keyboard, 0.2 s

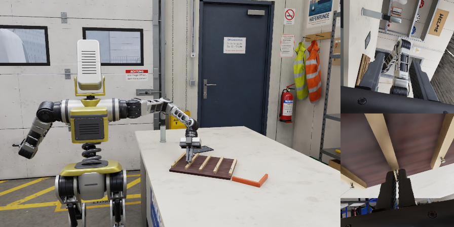R 100 496 1384, -13 78 -62, 94 -10 -32, 6. L -565 330 1776, 98 0 20, 0 -100 0, 40. Base. Camera 1301, 0 17 98, 100 0 0

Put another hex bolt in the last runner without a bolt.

R> f2 x6
